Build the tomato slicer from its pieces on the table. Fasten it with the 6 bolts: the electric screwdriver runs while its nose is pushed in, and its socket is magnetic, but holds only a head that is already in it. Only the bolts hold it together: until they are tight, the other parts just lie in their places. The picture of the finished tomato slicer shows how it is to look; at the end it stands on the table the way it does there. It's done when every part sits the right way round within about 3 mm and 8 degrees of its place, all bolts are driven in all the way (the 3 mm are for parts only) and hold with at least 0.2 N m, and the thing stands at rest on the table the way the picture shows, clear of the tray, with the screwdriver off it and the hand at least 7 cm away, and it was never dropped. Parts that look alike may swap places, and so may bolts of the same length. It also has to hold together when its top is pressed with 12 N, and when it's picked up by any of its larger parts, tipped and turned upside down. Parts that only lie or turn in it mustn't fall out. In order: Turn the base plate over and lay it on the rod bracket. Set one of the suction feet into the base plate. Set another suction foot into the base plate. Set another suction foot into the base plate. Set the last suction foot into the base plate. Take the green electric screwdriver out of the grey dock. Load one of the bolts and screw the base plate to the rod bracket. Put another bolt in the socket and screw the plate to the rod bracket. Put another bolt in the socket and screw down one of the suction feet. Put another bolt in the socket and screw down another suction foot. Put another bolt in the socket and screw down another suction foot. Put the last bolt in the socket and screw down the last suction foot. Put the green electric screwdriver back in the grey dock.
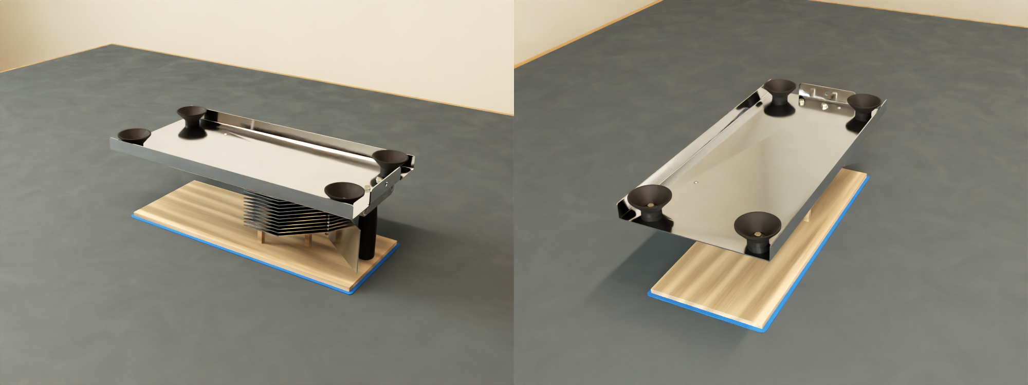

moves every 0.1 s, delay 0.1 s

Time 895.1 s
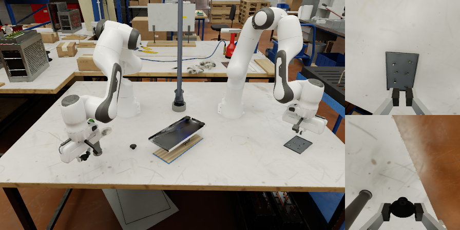C530 R404669453500600500452500412037e434555547 L671674506500600500433500574010e629540576

R550492510500505500500
R548493517500505500500 L501500500
R547493523501505500500e512486523
R546493527501504499500
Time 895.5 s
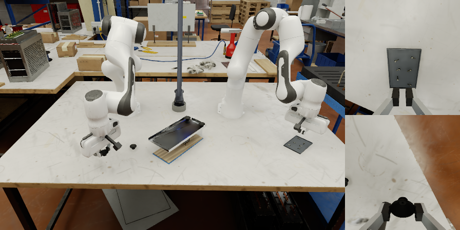C530 R425666459500600500446500416037e440550554 L673674507500600500435500576010e631540576

R545493527500504499500 L500499500
R544494527500504500500
R546493527501504500500
R545492527501504500500
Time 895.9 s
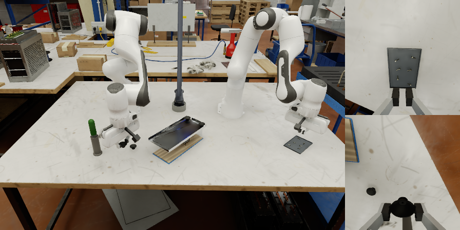C530 R445663470500600499440500420037e442544565 L673674507500600500435500576010e631540576

R544492528501503500500
R543493529501503500500
R542494530500504500500
R539497530500503500500
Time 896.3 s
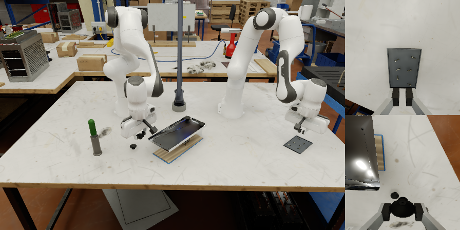C530 R463660482500600500435500424037e442540573 L673674507500600500435500576010e631540576

R533499528501502499500
R525502521501502499500
R513508511
R503510504
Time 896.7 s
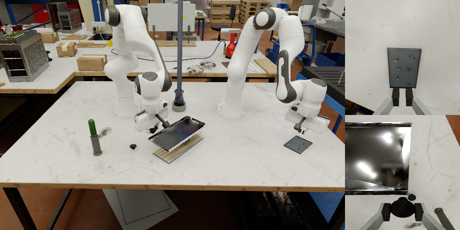C530 R476660492500600500432500427037e441538579 L673674507500600500435500576010e631540576

R499507501
hold
hold
hold
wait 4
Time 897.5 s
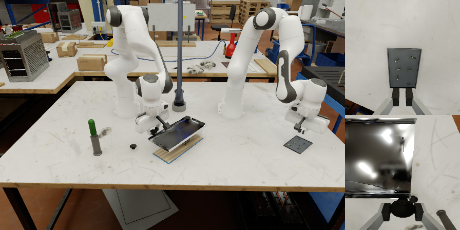C530 R476662493500600500432500426037e443538578 L673674507500600500435500576010e631540576

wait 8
R501506500e508503499
R501512499
R501517499
R501518498
R501515499
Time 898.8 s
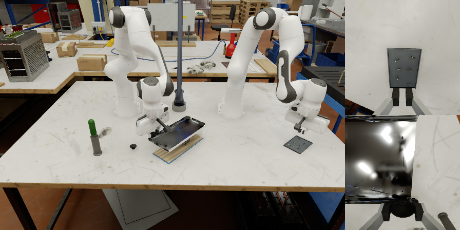C530 R477667492500600500432501426037e447540576 L673674507500600500435500576010e631540576

R499509499
R500504500
R500503501
R500502500
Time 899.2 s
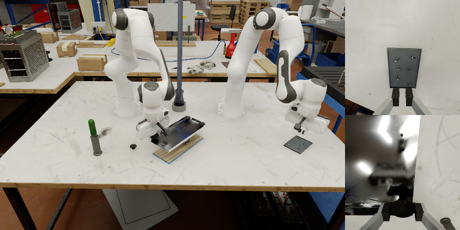C530 R477671492500600500432500426037e450542574 L673674507500600500435500576010e631540576

R499502500500501500514
R499501500500501500512
hold
R500500500
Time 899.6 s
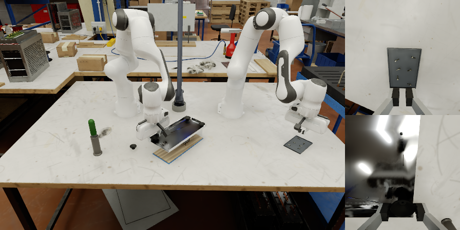C530 R477672492500600500432500427048e450542573 L673674507500600500435500576010e631540576

hold
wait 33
R500499500
R500493500
R499487501500500500509
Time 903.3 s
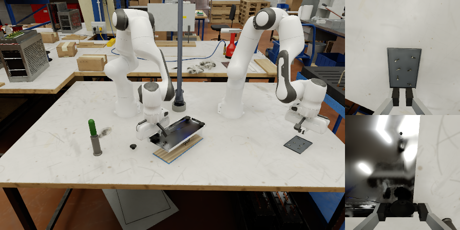C530 R476672492500600500432500427049e450542574 L673674507500600500435500576010e631540576

R493480502500503500500
R484479506500508500500
R470490511500516500500
R460507516500523500500
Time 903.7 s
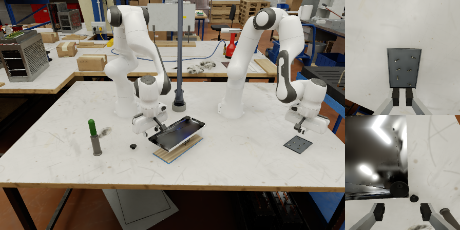C530 R472664494500600499426500433058e443538578 L673674507500600500435500576010e631540576

R457520517501525500500
R460526515501523500500
R464528512500519501500
R471528510500515501500
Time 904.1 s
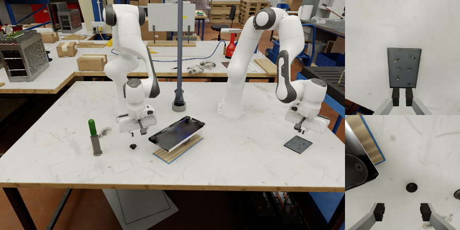C530 R454672501500600500407501463058e438537578 L673674507500600500435500576010e631540576

R481522507500510500500
R489516505500506500500e513507491
R495508502
R498503501500501501500
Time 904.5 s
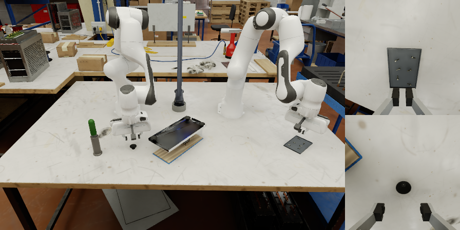C530 R447680503501600500403501475058e443540573 L673673507500600500435500576010e631540576

hold
hold
hold
hold
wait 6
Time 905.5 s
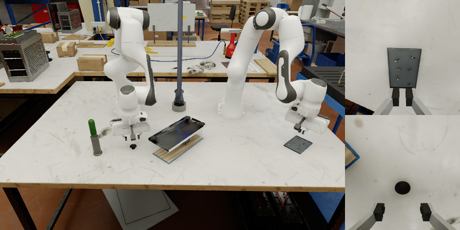C530 R447681504500600500403500476058e444540573 L673674507500600500435500576010e631540576

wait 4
R500503500
R500509501
R500518501
R500526500
R500527501
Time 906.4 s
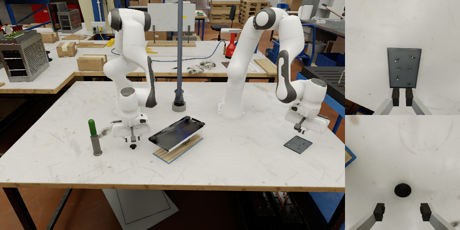C530 R447685504500600500403500476058e447543570 L673674507500600500435500576010e631540576

R500520501
R500512500
R500506500
R499503500
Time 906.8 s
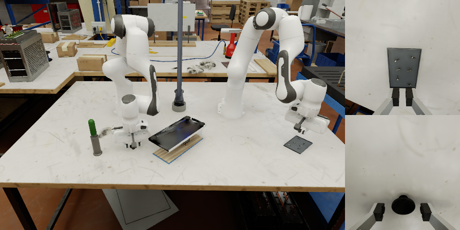C530 R447694504500600500403500476058e450548562 L673674507500600500435500576010e631540576

hold
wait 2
R500500500500500500493
hold
hold
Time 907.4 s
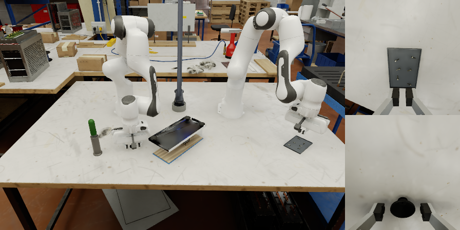C530 R447695504500600500403500476058e451549562 L673674507500600500435500576010e631540576

R500500500500500500493
hold
R500500500500500500493
hold
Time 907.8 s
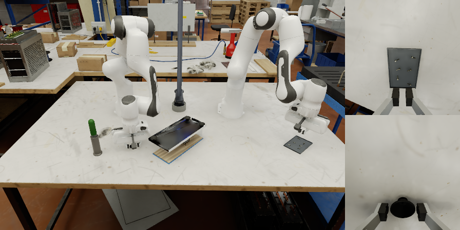C530 R447695504500600500403500476046e451549562 L673674507500600500435500576010e631540576

R500500500500500500494
hold
hold
hold
R500500500500500500493
R500500500500500500504
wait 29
R500495500
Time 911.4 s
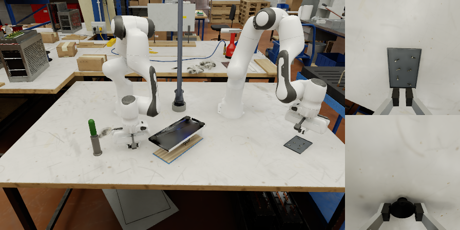C530 R447695504500600500403500476037e451549562 L673674507500600500435500576010e631540576

R500488500
R503477498500499500500
R507468496500498500500
R514461491500495500500
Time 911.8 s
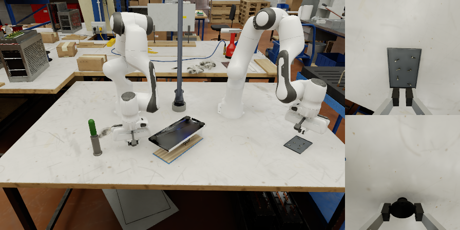C530 R447688503500600500403500475037e449545566 L673674507500600500435500576010e631540576

R521458487501492500500
R528459483501490500500
R532462481500489500500
R536466480500488500500
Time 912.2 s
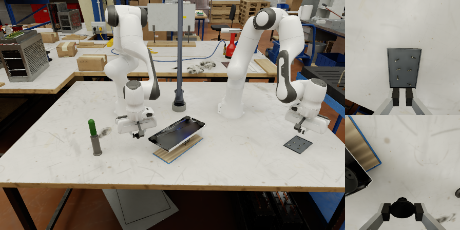C530 R457671497500600500407500464037e441538577 L673674507500600500435500576010e631540576

R538468478500488499500
R540473476500487499500
R542479475500486500500
R545486475500485500500e528511491
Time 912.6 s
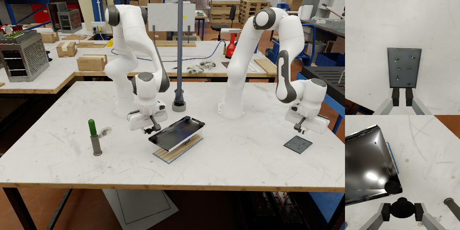C530 R473658488500600500415500447037e441538578 L673674507500600500435500576010e631540576

R546492474500485500500
R541503476499487500500
R534512479499489499500
R522517487499493499500
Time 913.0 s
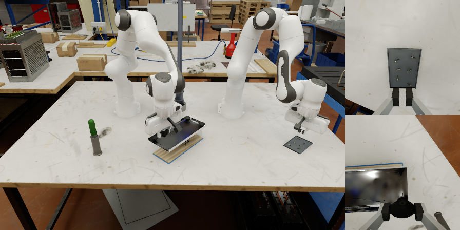C530 R492656477499600501429500430037e453544573 L673674507500600500435500576010e631540576

R509516494
R501511499
R498505500500500499500
hold
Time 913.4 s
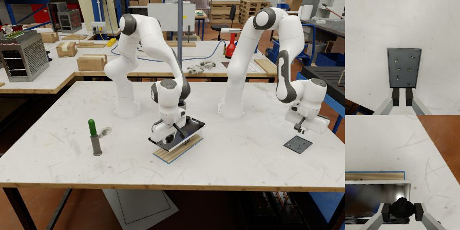C530 R496662475500600500432500427037e459549569 L673674507500600500435500576010e631540576

R500500500
hold
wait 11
R500503500
R500508499
